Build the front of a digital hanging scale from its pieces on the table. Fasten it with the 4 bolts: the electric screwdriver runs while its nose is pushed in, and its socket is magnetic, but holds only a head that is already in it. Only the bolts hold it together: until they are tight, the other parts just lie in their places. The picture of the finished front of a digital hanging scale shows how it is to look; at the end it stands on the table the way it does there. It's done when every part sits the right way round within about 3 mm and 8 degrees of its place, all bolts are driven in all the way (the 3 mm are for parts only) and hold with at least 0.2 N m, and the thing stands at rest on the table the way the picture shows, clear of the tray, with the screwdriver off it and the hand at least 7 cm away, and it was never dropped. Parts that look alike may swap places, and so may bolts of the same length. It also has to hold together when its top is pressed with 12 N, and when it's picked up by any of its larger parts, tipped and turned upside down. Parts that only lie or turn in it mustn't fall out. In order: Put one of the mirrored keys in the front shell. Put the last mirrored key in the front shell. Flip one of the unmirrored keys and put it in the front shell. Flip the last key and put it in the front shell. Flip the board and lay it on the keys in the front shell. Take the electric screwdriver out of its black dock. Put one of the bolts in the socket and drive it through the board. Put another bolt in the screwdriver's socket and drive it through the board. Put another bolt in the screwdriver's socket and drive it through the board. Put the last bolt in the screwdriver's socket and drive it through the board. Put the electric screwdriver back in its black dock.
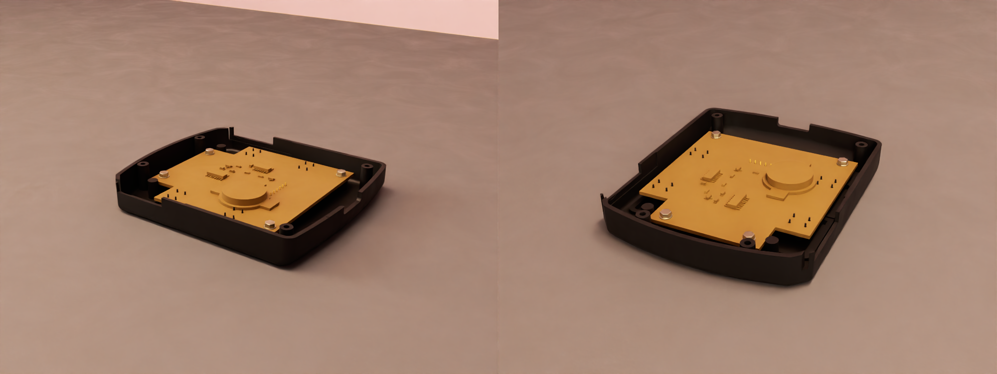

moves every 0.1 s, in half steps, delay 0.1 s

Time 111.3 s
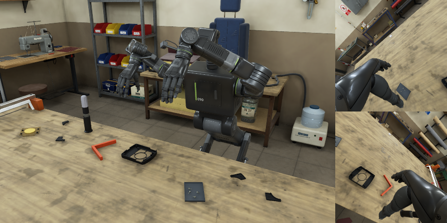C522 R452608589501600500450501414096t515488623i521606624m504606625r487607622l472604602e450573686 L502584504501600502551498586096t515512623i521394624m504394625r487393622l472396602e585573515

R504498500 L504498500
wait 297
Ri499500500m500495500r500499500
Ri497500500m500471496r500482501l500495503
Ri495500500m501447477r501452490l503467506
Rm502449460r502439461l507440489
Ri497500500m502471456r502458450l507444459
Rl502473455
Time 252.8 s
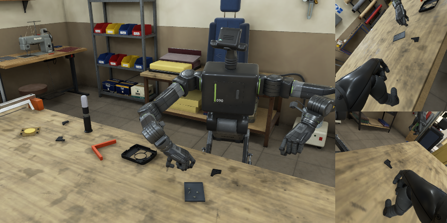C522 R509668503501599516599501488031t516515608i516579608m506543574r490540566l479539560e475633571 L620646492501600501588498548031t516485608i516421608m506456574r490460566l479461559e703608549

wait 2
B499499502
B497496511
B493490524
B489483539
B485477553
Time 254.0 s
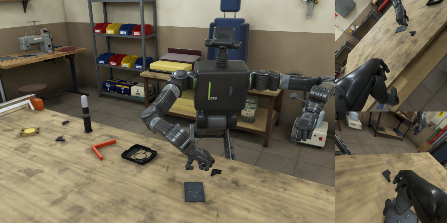C522 R530668500497599516599501514031t516515608i516579608m506543574r490540566l479539560e479633558 L639646518501600502573498568031t516485608i516421608m506456574r490460566l479461559e705608595

B481468573
B483472564
B485476555
B488482543
B492488528
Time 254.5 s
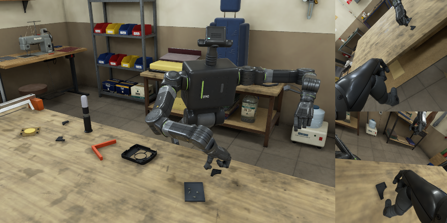C522 R550668503493599514592501539031t516515608i516579608m506543574r490540566l479539560e486633546 L651646549501600502553498585031t516485608i516421608m506456574r490460566l479461559e696608637

B497495512
hold
hold
hold
hold
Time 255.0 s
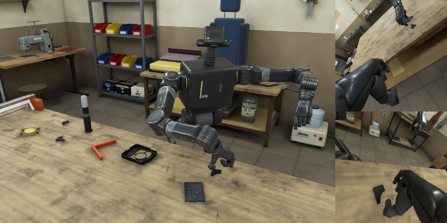C522 R553668504492599514591501542031t516515608i516579608m506543574r490540566l479539560e487633544 L653646552500600502550498587031t516485608i516421608m506456574r490460566l479461559e693608645

hold
hold
hold
hold
hold
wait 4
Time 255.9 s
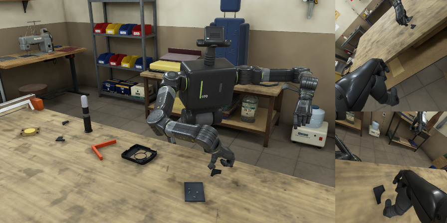C522 R553668504492599514591501542031t516515608i516579608m506543574r490540566l479539560e487633544 L653646553500600502550498587031t516485608i516421608m506456574r490460566l479461559e693608645

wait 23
R498500502
R494508504
R490518505
R483530509500502500500
R481538513
R483538511
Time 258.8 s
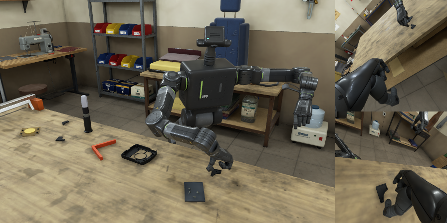C522 R551672505492599514591501542031t516515608i516579608m506543574r490540566l479539560e486635545 L653646553500600502550498587031t516485608i516421608m506456574r490460566l479461559e693608645

R489530507
R496520502
R498514502
hold
R498502502
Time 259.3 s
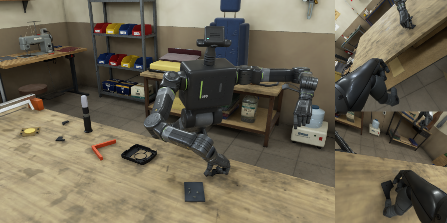C522 R549679506492599514591501541031t516515608i516579608m506543574r490540566l479539560e484638547 L653646553500600502550498587031t516485608i516421608m506456574r490460566l479461559e693608645

Rt500501499i500499499
Rt501505498i501495499
Ri501495500
Rt500505499i500495500
Rt500501500i500499500
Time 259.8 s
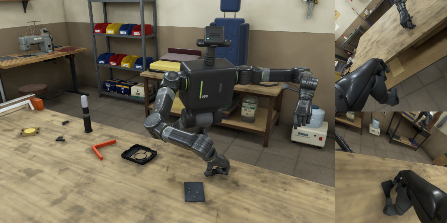C522 R549679506492599514591501541026t517518606i516575607m506543574r490540566l479539560e484639547 L653646553500600502550498587031t516485608i516421608m506456574r490460566l479461559e693608645

Rt500503500i501497499m500500498r500500498l500500498
Rm500500497r500500497
Rt500504499i500496499m500500497l500500497
Rm500500497r500500497
Rt500504499m500500497r500500497l501500498
Rm500500497r500500497l500501498
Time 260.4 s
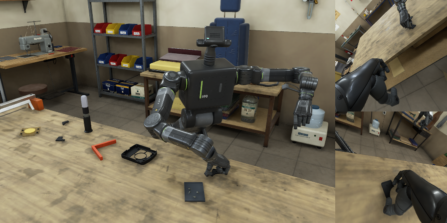C522 R549679506492599514591501541025t516519606i516574607m506543571r490540562l479539557e484639547 L653646553500600502550498587031t516485608i516421608m506456574r490460566l479461559e693608645

Rt500504499m500500497r500501498l500501498
Rt500505499i500496499m500500497r500501498l500500498
Rm500500497r500501498l500501498
Rr499501498l500501498
Rm500501498r499501498l500501498
hold
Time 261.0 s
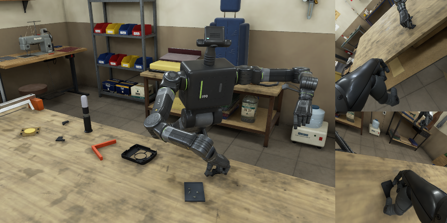C522 R549679506492599514591501541024t516519607i516574607m506543565r490542558l479541552e484639547 L653646553500600502550498587031t516485608i516421608m506456574r490460566l479461559e693608645

Rm500501498r500501499l500501499
Rr500501499
hold
hold
hold
hold
hold
hold
hold
Rt501505499
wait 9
R500496502
R500490504
R498476504
R494462504498502498500
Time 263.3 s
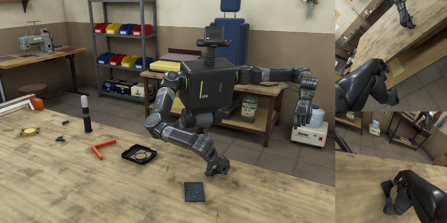C522 R549678506492599514591501541025t517520607i516574607m506545563r490543556l478542551e484638547 L653646553500600502550498587031t516485608i516421608m506456574r490460566l479461559e693608645

R481452509
R463448518498504498500
R444450526
R429454535500506500500
R419462543500506498500e413488536
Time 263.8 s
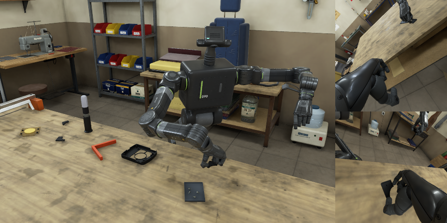C522 R544668509494599513592501539025t517520607i516574607m506545563r490543556l478542551e476636549 L653646553500600502550498587031t516485608i516421608m506456574r490460566l479461559e693608645

R413470546498508498500
R413476548498508498500
R413484548
R412488550500506500500
R412492552500506500500
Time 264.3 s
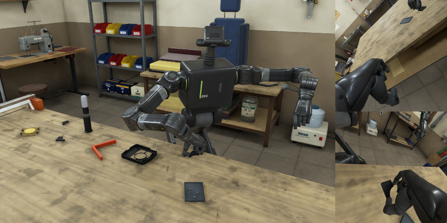C522 R524661520495599511594500534025t517520607i516574607m506545563r490543556l478542551e454633560 L652646553500600502550498587031t516485608i516421608m506456574r490460566l479461559e693608645

R412494552498508500500
R412496552498506498500
R412502550498506498500
R412506550500506498500
R408506550500508500500
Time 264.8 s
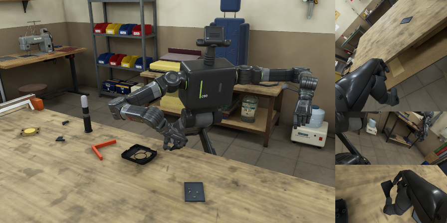C522 R503661532497599510596500529025t517520607i516574607m506545563r490543556l478542551e435625578 L652646553500600502550498587031t516485608i516421608m506456574r490460566l479461559e693608645

R408504550498508500500
R411504548498506500500
R410508550498506500500e477394577
R413514546498506500500
R413520544498506500500i501495499
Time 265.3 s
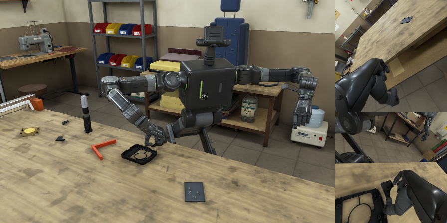C522 R483662542498600509597500524025t517520607i516574607m506545563r490543556l478542551e424603598 L652646553501600502550498587031t516485608i516421608m506456574r490460566l479461559e693608645

R421524541500506500500
R433528536500506500500
R452526527t500505499
R471518516498502500500
R485510509
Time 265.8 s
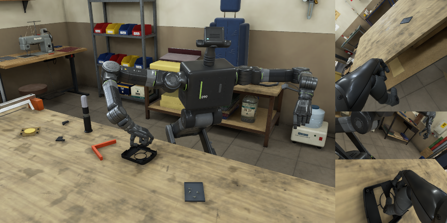C522 R464669553499600508598500519025t517520607i517574608m506545563r490543556l478542551e424589609 L652646553501600502550498587031t516485608i516421608m506456574r490460566l479461559e693609645

hold
R500500502
hold
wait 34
Ri500496499
hold
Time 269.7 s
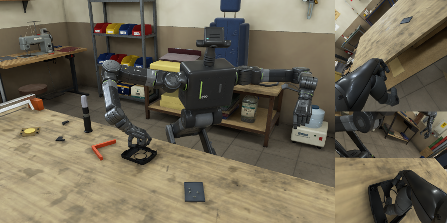C522 R462670554499600507598500519025t517520607i517574608m506545563r490543556l478542551e424588610 L652646553501600502550498587031t516485608i516421608m506456574r490460566l479461559e693609645

hold
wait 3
R500500500500502500500t501506498i501494498m500500501
R498508500504502500500t501510497i501490497
R496516498508504501500
R498524496510504503500t501512497i502488496
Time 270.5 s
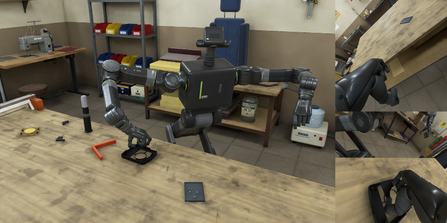C522 R462671554499600508598500518024t517520607i516574608m506545563r490543556l478542551e424589609 L652646553501600502550498587031t516485608i516421608m506456574r490460566l479461559e693609645

R498528496510506503500t501514496i502486495m500500499
R498524498i502487495
R498516500t501509497i502491497
R500508500t500503499i500497499m500500501
Rt500499500i500501500
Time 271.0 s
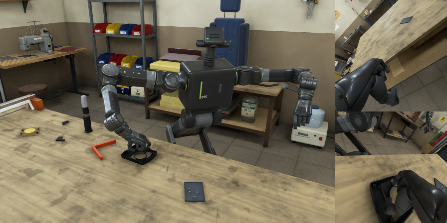C522 R461677553498599514599500515024t517520607i516574608m506545563r490543556l478542551e424593606 L652646553501600502550498587031t516485608i516421608m506456574r490460566l479461559e693609645

Rt500498500i500502500
R502494500t499497500i500503500
R500486502t500498500i500502500m500499503r500498502l500499501
R498476504t499497501i499503500m500499507r500499504l501498505
R494472506498498502500t499492508i499507508m500499507l500499503
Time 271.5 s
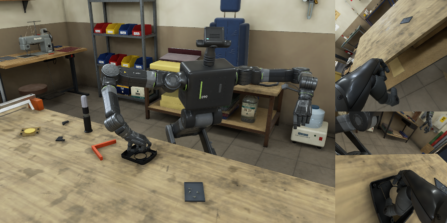C522 R461676553498599514599500515028t516517607i516577608m506544564r490542557l478542551e424593606 L652646553501600502550498587031t516485608i516421608m506456574r490460566l479461559e693609645

R487472507494498506500t499489514i499512517m500500506r500499506l501499505
R479476509491496509500t500488515i500511515m500500504l500499504
R473478512487496511500t501494509r500499505
R471482512487494511500r500500502
R467484512485494511500t501499501r500500502l501500501
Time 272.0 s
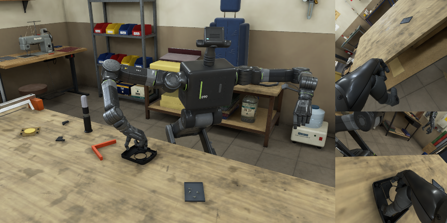C522 R457671555493599508598506517049t516503624i515591625m506543574r490540564l478539558e424587610 L652646553501600502550498587031t516485608i516421608m506456574r490460566l479461559e693609645

R473490508487494511500
R479498509491496509500t499499500
R490512505
R494520502
R498522500
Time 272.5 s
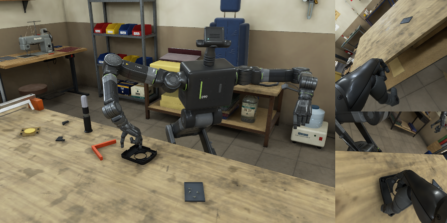C522 R451669557485599499597515520049t516503625i515591625m506543574r490540566l479539559e426582615 L652646553501600502550498587031t516485608i516421608m506456574r490460566l479461559e693609645

R500516500
R502508500
hold
hold
hold
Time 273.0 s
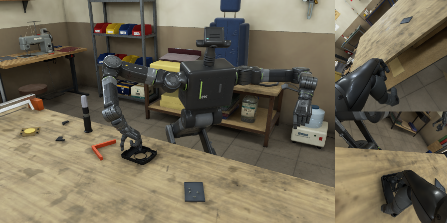C522 R451673557485599499597515520049t516503625i515591625m506543574r490540566l479539559e425583614 L652646553501600502550498587031t516485608i516421608m506456574r490460566l479461559e693609645

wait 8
R500496500
R500496502
R500498504
R500498506
R500498506
R499496508
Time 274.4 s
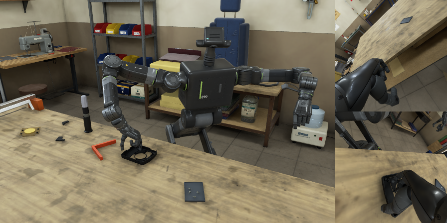C522 R451673557485599499597515520049t516503625i515591625m506543574r490540566l479539559e425583614 L652646553501600502550498587031t516485608i516421608m506456574r490460566l479461559e693609645

R499498510
R499498510
R499498508
R499498508
R499498508
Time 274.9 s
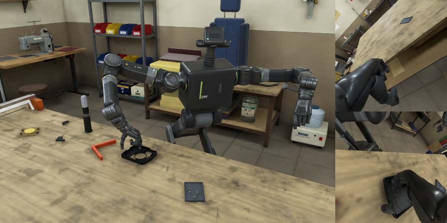C522 R451673559485599499597515520049t516503625i515591625m506543574r490540566l479539559e426582616 L652646553501600502550498587031t516485608i516421608m506456574r490460566l479461559e693609645

R501498508
hold
R500498502
hold
Ri499500500
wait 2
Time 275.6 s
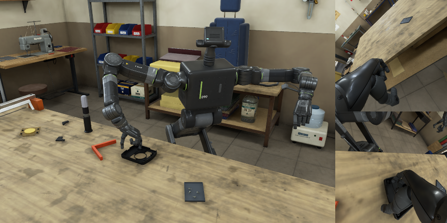C522 R451673560485599499597515520050t515503625i515591625m506543574r490540566l479539559e426581617 L652646553501600502550498587031t516485608i516421608m506456574r490460566l479461559e693609645

Re489522513
Ri501500500
hold
R500500502500500500500
R502498500
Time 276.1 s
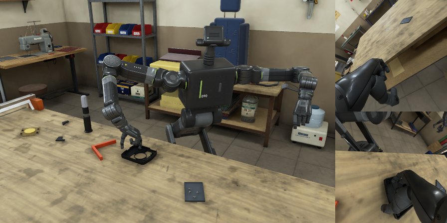C522 R451673560485599499597515520050t515503625i515592625m506543574r490540566l479539559e424584618 L652646553501600502550498587031t516485608i516421608m506456574r490460566l479461559e693608645

hold
R502494500
R502488502i500499500
R504478500t500503497i500493492
R508472497t500507491i500488484
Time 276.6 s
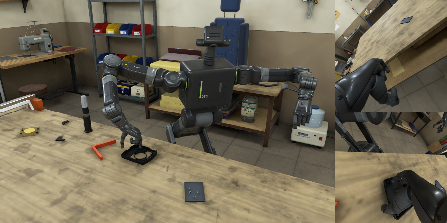C522 R451671560485599499597515520049t515503625i515590625m506543574r490540566l479539559e424583619 L652646553501600502550498587031t516485608i516421608m506456574r490460566l479461559e693608645

R517474485t500511484i500491485
R528480474t501515494i501494501m500500499r500500499l500500499
R532488470t501521494i502484497m500500497r500500497l500500498
R528494476t502524491i504477489l500500497
R519498487t502520489i504479485m500500497r500500497
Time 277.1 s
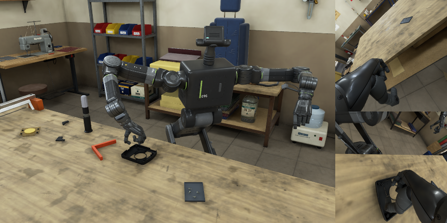C522 R456667556485599499597515520014t516527612i517568611m506543572r490540564l479539558e424584617 L652646553501600502550498587031t516485608i516421608m506456574r490460566l479461559e693608645

Rt499487498i498513500m500500502r500500502l500500502
R502498500t498477503i496522506m500500502r500500502l500500502
Rm500500502r500500502
Ri499507501m500500502r500500501l500500501
hold
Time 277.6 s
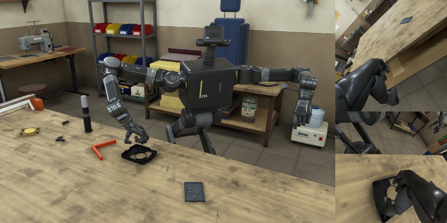C522 R457667555485599499597515520029t516516608i516578608m506543573r490540565l479539558e424585615 L652646553501600502550498587031t516485608i516421608m506456574r490460566l479461559e693608645

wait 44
R498498500t499494508i499506509
R494498502t499491513i499512517
R490498503t499490514i500508514
R483500507500498500500t502494508i501504506
R479500509t502498503i501501501
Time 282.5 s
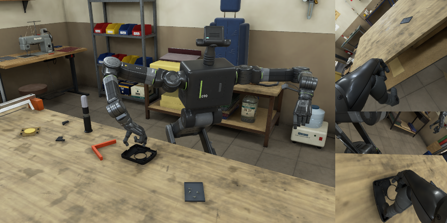C522 R456667555485599499597515520046t515506621i515590624m506543574r490540566l479539559e424585616 L652646553501600502550498587031t516485608i516421608m506456574r490460566l479461559e693608645

R477502508t501499501
R482504507i500501500
R484510505t499499500
R490516503t499499500
R494522502500498500500
